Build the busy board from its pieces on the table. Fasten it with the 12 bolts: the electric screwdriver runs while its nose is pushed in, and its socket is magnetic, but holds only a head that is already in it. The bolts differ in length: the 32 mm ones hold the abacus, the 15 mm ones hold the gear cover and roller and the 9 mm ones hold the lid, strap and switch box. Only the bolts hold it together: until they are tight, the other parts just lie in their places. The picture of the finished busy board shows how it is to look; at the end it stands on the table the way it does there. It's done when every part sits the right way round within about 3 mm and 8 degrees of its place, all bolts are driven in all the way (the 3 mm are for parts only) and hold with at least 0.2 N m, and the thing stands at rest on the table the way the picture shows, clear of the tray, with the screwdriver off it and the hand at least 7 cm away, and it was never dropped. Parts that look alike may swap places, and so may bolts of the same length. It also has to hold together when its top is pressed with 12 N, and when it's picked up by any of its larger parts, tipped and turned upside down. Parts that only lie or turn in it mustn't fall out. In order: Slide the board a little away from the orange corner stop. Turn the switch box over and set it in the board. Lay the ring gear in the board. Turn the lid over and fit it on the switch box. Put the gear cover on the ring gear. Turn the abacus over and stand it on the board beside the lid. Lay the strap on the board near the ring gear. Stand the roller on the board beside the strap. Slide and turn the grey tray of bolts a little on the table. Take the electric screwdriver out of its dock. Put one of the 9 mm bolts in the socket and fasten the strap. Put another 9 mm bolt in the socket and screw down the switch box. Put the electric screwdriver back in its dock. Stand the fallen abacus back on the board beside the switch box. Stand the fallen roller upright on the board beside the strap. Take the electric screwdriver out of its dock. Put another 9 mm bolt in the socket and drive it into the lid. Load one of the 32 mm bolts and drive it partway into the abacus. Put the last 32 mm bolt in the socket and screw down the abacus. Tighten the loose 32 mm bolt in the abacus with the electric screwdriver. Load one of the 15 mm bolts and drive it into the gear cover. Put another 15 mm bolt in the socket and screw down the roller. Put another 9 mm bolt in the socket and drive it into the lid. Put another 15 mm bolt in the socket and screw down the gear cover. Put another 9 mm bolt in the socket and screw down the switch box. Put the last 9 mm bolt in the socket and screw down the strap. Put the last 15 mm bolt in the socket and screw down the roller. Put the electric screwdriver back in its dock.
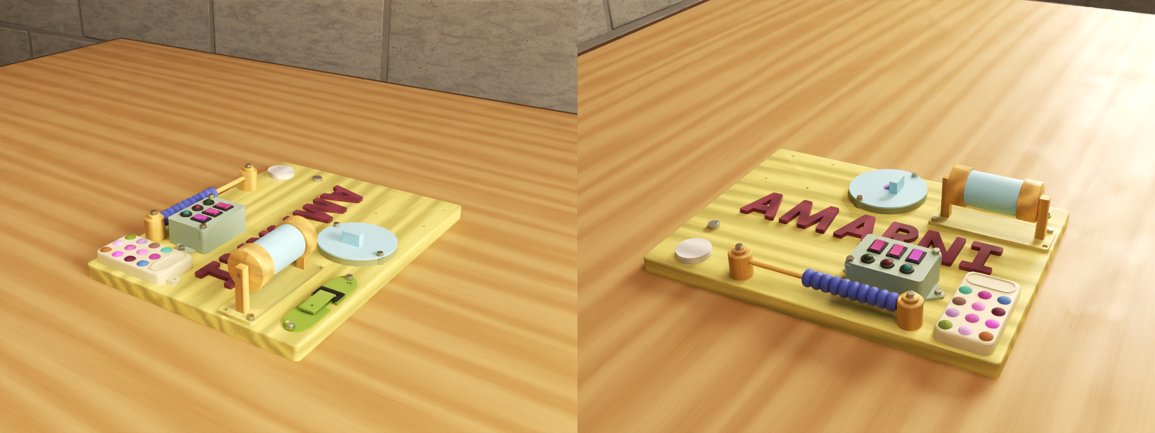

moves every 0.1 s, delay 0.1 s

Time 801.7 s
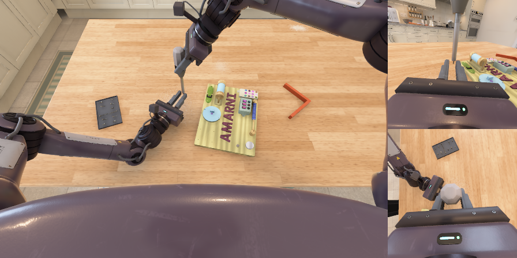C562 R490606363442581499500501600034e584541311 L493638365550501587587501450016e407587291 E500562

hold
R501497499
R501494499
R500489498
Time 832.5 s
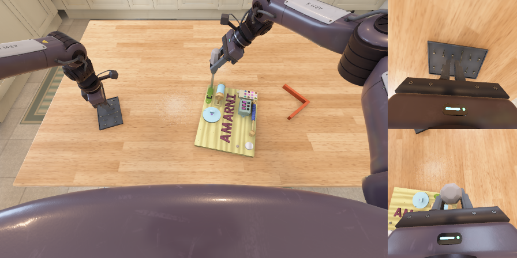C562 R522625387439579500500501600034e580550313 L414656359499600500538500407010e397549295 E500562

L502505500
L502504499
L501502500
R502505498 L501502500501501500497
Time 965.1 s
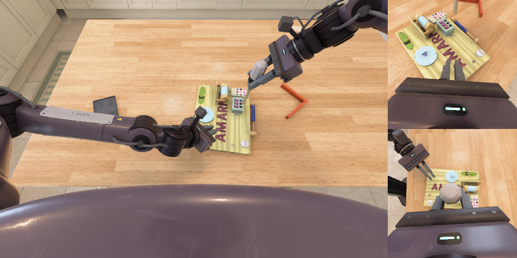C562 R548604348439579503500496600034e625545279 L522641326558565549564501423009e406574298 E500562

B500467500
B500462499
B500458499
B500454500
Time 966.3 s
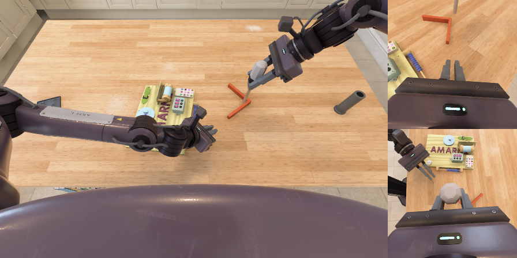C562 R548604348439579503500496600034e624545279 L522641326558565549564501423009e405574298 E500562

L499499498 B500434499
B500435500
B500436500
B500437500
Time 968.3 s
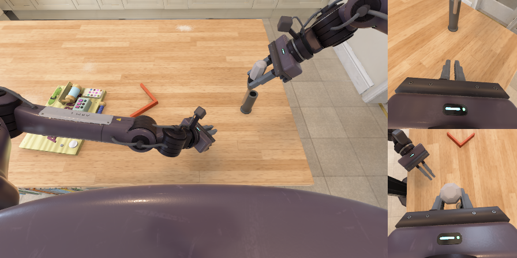C562 R547604348438579503500496600034e624545279 L521641326558565549564502423009e404574297 E500562

hold
hold
hold
hold
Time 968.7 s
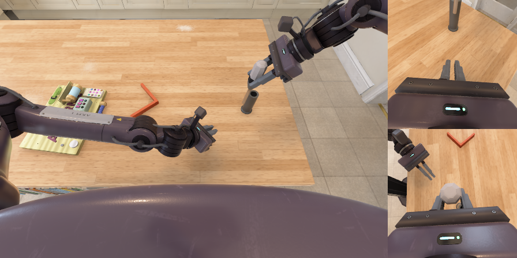C562 R548604348439579503500496600034e624545279 L522641326558565549564501423009e405574298 E500562

hold
hold
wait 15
R500497500500501500500
R503494502500505500500
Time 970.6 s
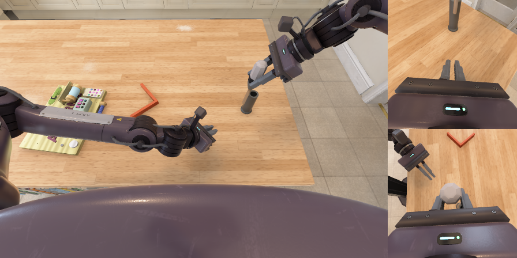C562 R548604348438579503500496600034e624545279 L522641326558565549564501423009e405574298 E500562

R507490507499511500500
R512484513498518500500
R516480518498523500500
R517482518498524501500
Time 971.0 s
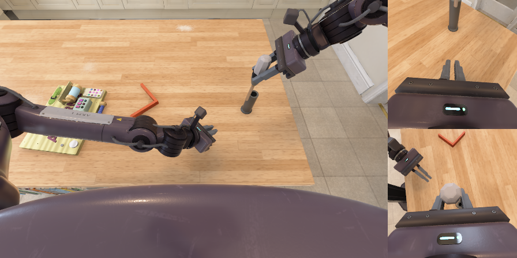C562 R551601352440579512516498599034e626545276 L522641326558565549564501423009e405574298 E500562

R514487516499522501500
R509495511499516501500
R505501506499510501500
R501504502
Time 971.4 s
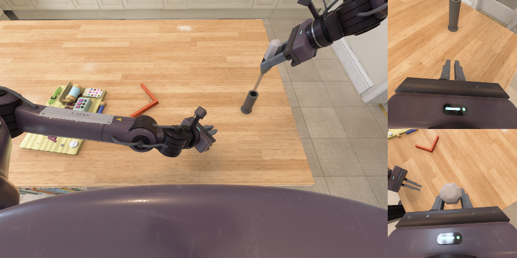C562 R557596359445579528546500589034e627545273 L522641326558565549564501423009e405574298 E500562

R499503499
R499501498
hold
hold
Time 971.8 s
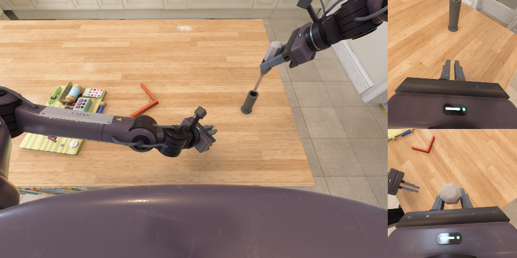C562 R558598360446579530549501587034e628546272 L521641326558565549564501423009e405574298 E500562

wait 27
R499501499
R498504499
R498511498
R499518498
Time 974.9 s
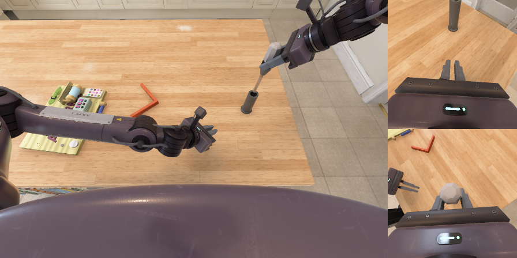C562 R558599360446579530549501587034e628546273 L522641326558565549564501423009e405574298 E500562

R500524498
R499529498
R498531498e499505503
R498529499501500499500
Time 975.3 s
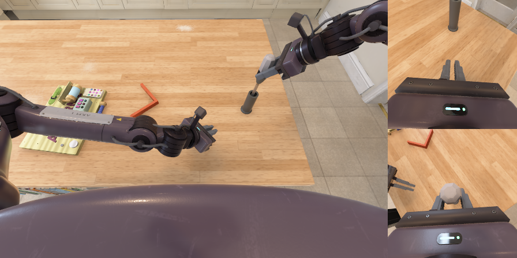C562 R557610360446579529549501587034e628549272 L522641326558565549564501423009e405574298 E500562

R499521499
R500514498
R500507498
hold
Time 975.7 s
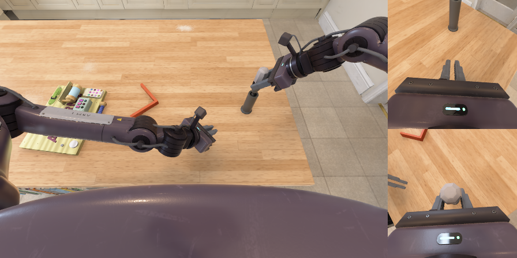C562 R557621359446579530549500587034e627551273 L522641326558565549564501423009e405574298 E500562

hold
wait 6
R499499499
hold
R499501499
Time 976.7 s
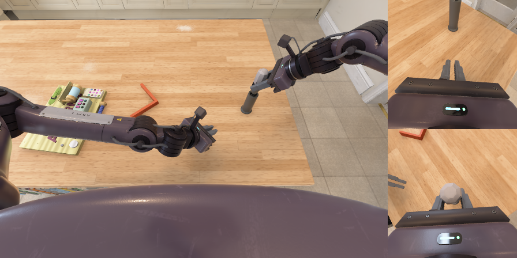C562 R557622360446579530549500587034e627551273 L522641326558565549564501423009e405574298 E500562

R500502499
R500503499
R500502499
R499503499
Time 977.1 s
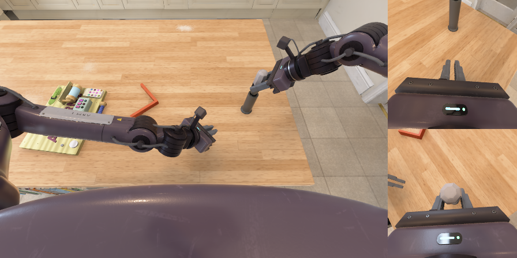C562 R557623360446579530549500587034e627552273 L522641326558565549564501423009e405574298 E500562

R499503499
R499503498
R500503498
R500503498
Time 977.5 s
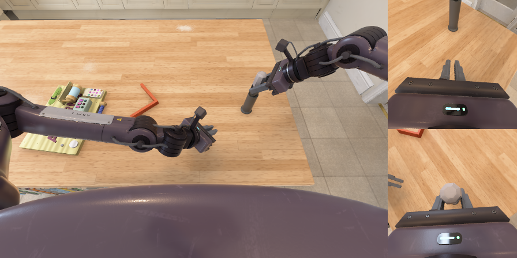C562 R557625360446579530549500587034e627553274 L522641326558565549564501423009e405574298 E500562

R499503499
R499503499
R499503498500500501500
R499498499500500500500
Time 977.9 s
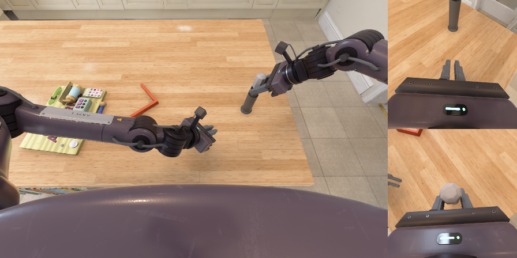C562 R558627360446579530549500587034e627553274 L521641326558565549564502423009e405574298 E500562

R499498498
hold
hold
hold
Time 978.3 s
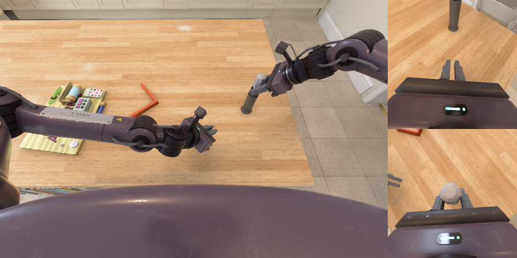C562 R558627360446579530549500587034e627553273 L521641326558565549564501423009e405574298 E500562

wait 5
R498499498500500500528
hold
R499499498499500501500
hold
hold
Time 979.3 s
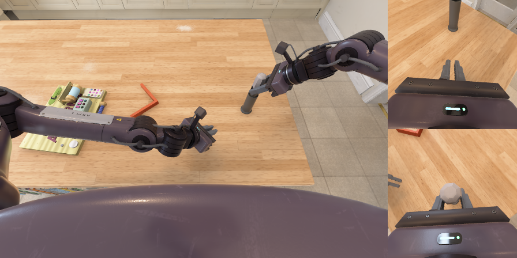C562 R558627360446579530549501587035e627553273 L521641326558565549564501423009e405574298 E500562

hold
hold
hold
hold
R499498498
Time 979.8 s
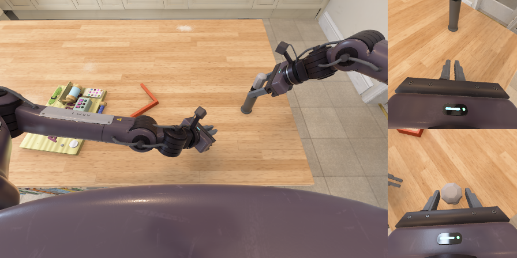C562 R558627360446579530549501587062e627553274 L522641326558565549564501423009e405574298 E500562

R501497498
R503494498
R504492496
R506488495
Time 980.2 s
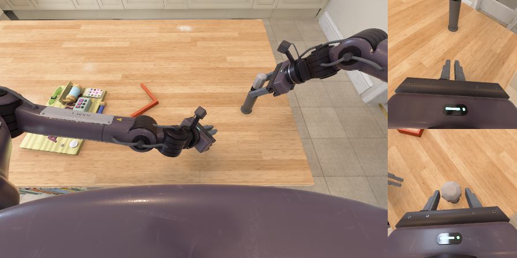C562 R559625359446579530549501587062e628553273 L522641326558565549564501423009e405574298 E500562

R508484494
R511480492
R514477491
R512480492
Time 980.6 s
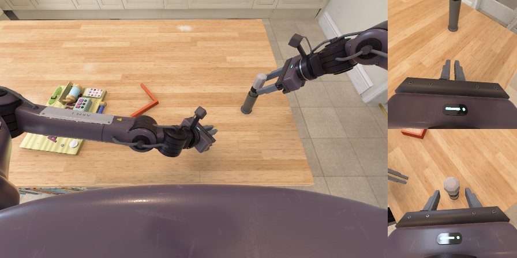C562 R564618356446579530549501587062e630551268 L522641326558565549564501423009e405574298 E500562

R509486494
R504493496
R500497498
hold
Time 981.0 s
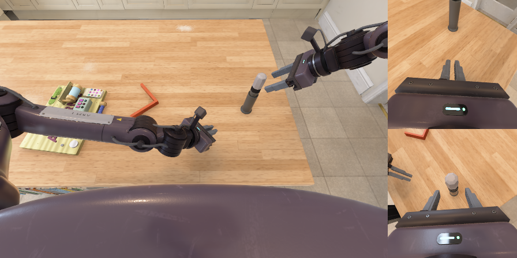C562 R567613355446579530549501587062e631550264 L521641326558565549564501423009e405574298 E500562

hold
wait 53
L495499499499500500500
L489500500498499501500
L480500501496497501500
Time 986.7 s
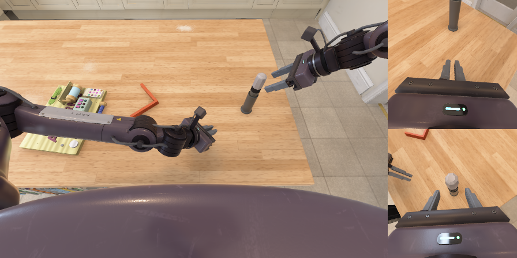C562 R567613355446579530549501587062e631550264 L521641326558565549564501423009e404573297 E500562

L468501502493496502500
L459501502490495503500
L454502502489494504500
L452503503489494504500
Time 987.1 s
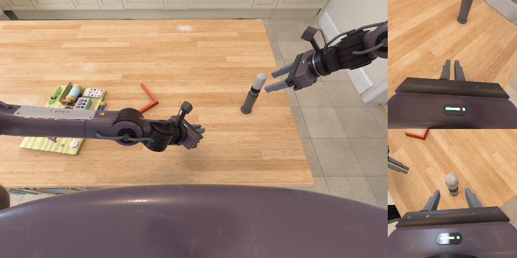C562 R567613355446579530549501587062e631550264 L508642327553572545568495427009e396569292 E500562

L451503503489493504500
L450503503489493505500e482482482
L451503503490493505500
L452502504490492505500
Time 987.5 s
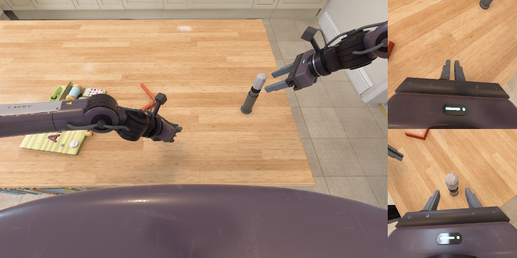C562 R567613355446579530549501587062e631550264 L487643329544582537576489436009e386562283 E500562

L451501504490492505500
L451501504490492505500
L452502502490492506500
L451502502490492506500
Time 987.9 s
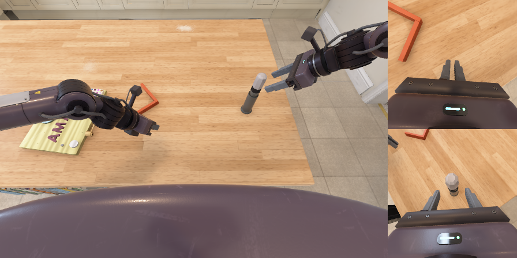C562 R567613355446579530549501587062e631550264 L466644331534590529584485447009e380557274 E500562

L451501502491492506500
L451501502491492506500e497492493
Re499499502 L451501503492492506500
L451501504492492507500e499495499
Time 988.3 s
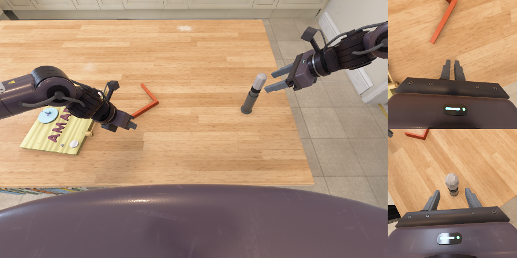C562 R567614355446579530549501587062e631550265 L444646332523595519591486460009e378555268 E500562

L451500503492492507500
L451498504492491507500
L451501503492491508500
L455500503493492507500
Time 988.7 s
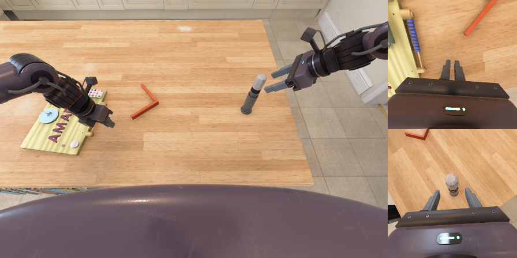C562 R567614355446579530549501587062e631550265 L422646334512599509596491474009e377553267 E500562

L460500502494493507500
L468499501496494506500
L478499500497496504500
L488499499498498502500
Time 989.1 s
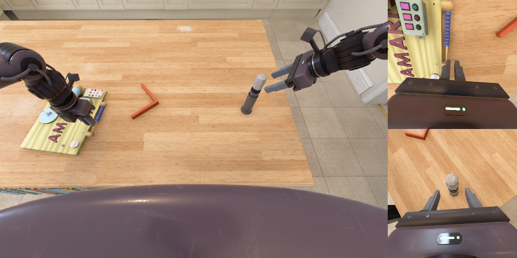C562 R567614355446579530549501587062e631550264 L405646335502600501599498485009e378553268 E500562

hold
hold
hold
hold
hold
